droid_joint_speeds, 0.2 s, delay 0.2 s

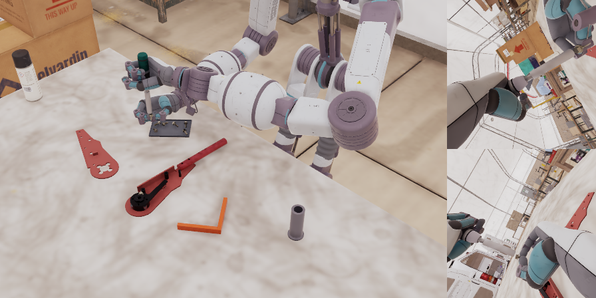R joints -5 15 -3 112 -22 2 133, 593 -201 947, 68 72 15, 73 -68 -5, 0, tips 25 49 133, 28 68 135, 9 54 89. L joints 77 28 -88 109 -48 -16 27, 661 -231 1126, 88 -48 1, 48 87 -9, 0, tips 47 -77 128, 30 -50 81, 8 -50 80. Torso joints 546. Base. Camera 1337 900 1970, -52 -54 -66, -70 71 -3

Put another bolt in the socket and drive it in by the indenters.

[0.00, 0.00, 0.00, 0.00, 0.00, 0.00, 0.00, 1.00, 0.000, 0.000, 0.000, 0.000, 0.000, 0.000, 0.000, 0.000, 0.000, -0.02, -0.01, 0.01, -0.01, -0.01, 0.00, 0.00, 1.00, 0.000, 0.000, 0.000, -0.007, 0.000, 0.000, 0.000, 0.000, 0.000, 0.000, 0.000, 0.000, 0.00]
